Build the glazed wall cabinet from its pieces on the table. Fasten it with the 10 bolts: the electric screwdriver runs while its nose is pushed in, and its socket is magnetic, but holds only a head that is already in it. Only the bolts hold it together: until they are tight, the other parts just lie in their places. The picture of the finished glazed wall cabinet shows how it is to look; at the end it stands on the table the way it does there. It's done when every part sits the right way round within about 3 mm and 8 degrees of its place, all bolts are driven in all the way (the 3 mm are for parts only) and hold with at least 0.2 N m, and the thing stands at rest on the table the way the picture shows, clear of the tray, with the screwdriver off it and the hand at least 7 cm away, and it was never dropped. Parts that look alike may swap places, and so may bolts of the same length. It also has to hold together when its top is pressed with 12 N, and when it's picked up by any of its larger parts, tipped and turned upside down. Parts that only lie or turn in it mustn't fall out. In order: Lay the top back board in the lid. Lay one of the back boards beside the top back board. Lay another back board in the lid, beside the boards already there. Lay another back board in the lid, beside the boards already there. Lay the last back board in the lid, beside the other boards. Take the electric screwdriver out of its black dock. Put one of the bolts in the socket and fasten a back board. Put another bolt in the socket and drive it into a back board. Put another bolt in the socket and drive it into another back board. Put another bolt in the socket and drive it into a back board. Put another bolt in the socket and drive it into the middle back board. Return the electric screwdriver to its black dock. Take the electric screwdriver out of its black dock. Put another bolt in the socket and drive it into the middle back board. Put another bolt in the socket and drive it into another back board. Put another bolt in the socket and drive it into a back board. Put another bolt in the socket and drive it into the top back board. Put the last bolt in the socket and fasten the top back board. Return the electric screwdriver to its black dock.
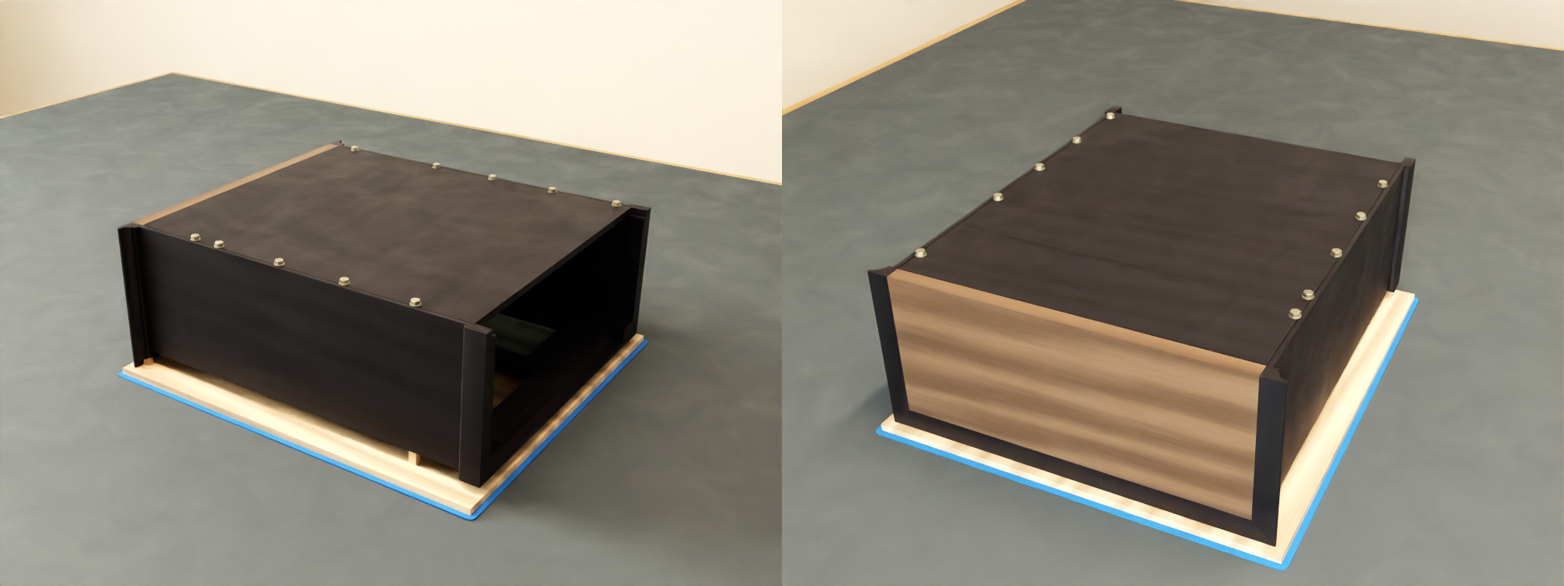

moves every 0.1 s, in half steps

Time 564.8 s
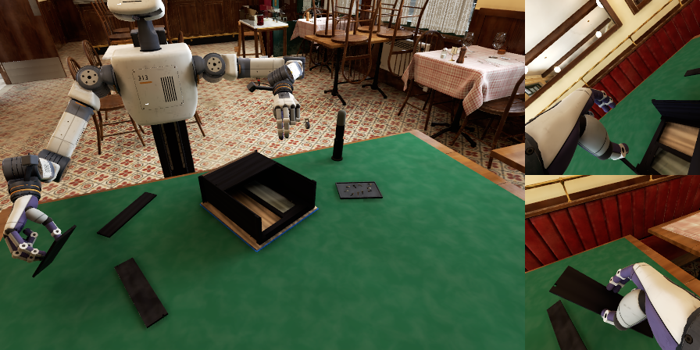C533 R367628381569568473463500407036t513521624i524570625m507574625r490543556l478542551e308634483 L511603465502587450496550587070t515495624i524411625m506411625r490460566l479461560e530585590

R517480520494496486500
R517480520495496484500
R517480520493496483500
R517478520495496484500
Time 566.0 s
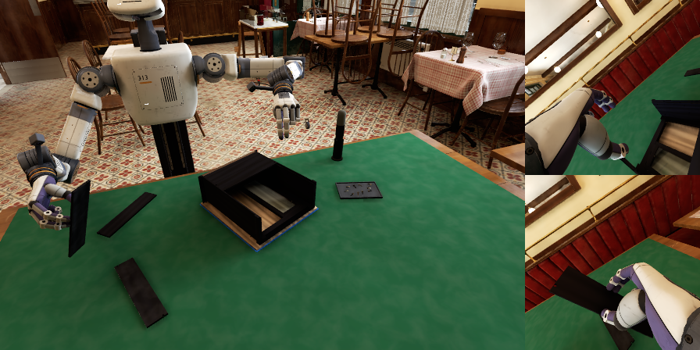C533 R380615395589539476474500404036t513521624i524570625m507574625r490543556l478542551e310642492 L511603465502587450496550587070t515495624i524411625m506411625r490460566l479461560e530585590

R525482527496492484500
R527482529496492484500
R529482530496490486500
R531482530496490486500
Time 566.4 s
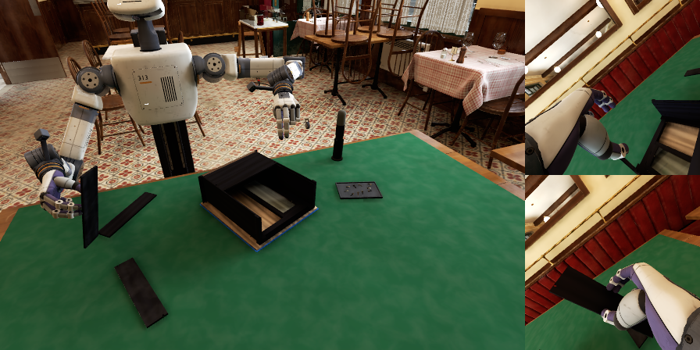C533 R386611401594529480479500402036t513521624i524570625m507574625r490543556l478542551e312645494 L511603465502587450496550587070t515495624i524411625m506411625r490460566l479461560e530585590

R530482532498490487500
R530484532498488485500
R530482532498488485500
R532482533498488487500 L494500498499500504500
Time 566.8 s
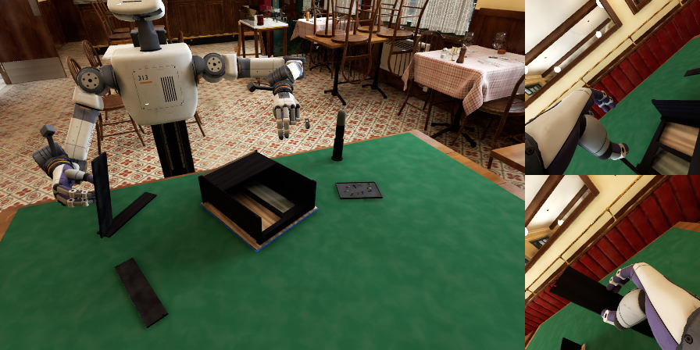C533 R392607407597519487487500401036t513521624i524570625m507574625r490543556l478542551e314647496 L511603465502587450496550587070t515495624i524411625m506411625r490460566l479461560e530585590

R532482533497488489500 L479500494497498516500
R532484531499488489500 L466500489494498527500
R532484531499486489500 L457498485493498536500
R532482531499486489500 L453496483493500538500
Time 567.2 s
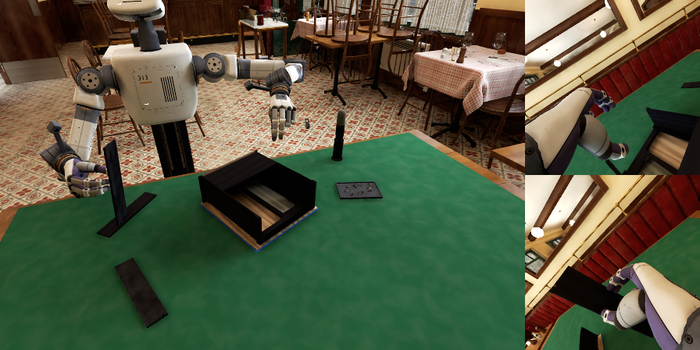C533 R398603414599511495495500400036t513521624i524570625m507574625r490543556l478542551e316648497 L504602463489584447487552585070t515495624i524411625m506411625r490460566l479461560e530588588

R532482531500486492500 L451496483492500539500
R534484531500486492500 L453498483493500538500
R534484531500486492500 L450500485495500538500
R534484531500484494500 L448498484497502539500
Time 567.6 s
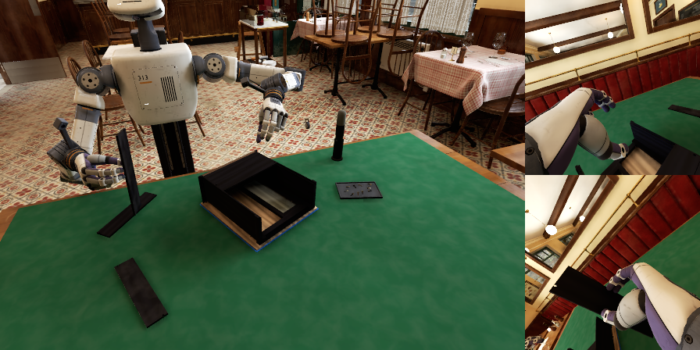C533 R405600421600506505505500400036t513521624i524570625m507574625r490543556l478542551e318649497 L494602460468576443474550582070t515495624i524411625m506411625r490460566l479461560e529597584

R534482533500484494500 L447500482496504541500
R534480533500484494500 L449502482497504539500
R532480533501484496500 L449504482497504539500
R532480533501484496500 L447502482498504539500
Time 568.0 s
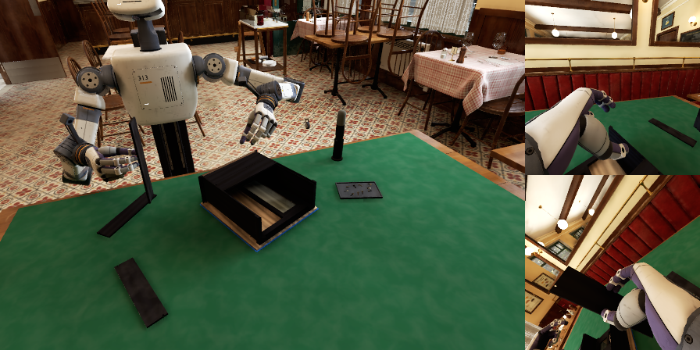C533 R412596428599502516516500401036t513521624i524570625m507574625r490543556l478542551e320648495 L483601456447563443463543582070t515495624i524411625m506411625r490460566l479461560e526607578

R531482530501484498500 L445502481499506537500
R530480526501484498500 L445502483499508537500
R528480523501484498500 L445502483501510538500
R527484521501488498500 L445502483503510539500
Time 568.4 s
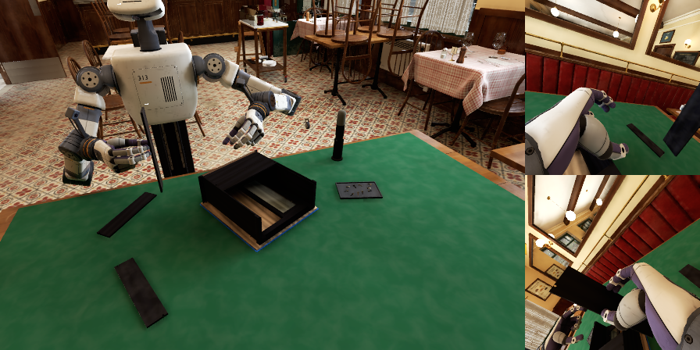C533 R418592434596500527527500404036t513521624i524570625m507574625r490543556l478542551e323647492 L471601453430546446457533584070t515495624i524411625m506411625r490460566l479461560e522618571

R526490516500492500500 L447500482503510537500
R526496512 L448500480503510537500
R523500507 L446500479503512537500
R519500506 L441500480503514537500
